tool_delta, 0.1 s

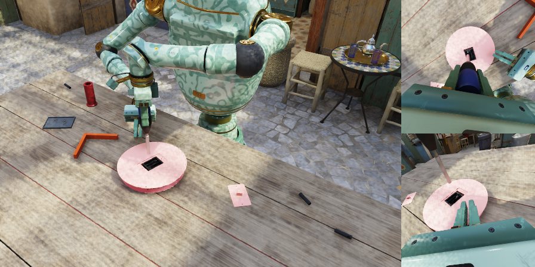R -212 751 996, 2 37 -93, -100 2 -1, 6. L -163 604 891, -1 100 -1, -16 1 99, 37. Base. Camera 836, 1 60 80, 100 -1 0

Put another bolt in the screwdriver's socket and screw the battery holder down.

R491541480498495520502 L500500499500500500490 B500500500
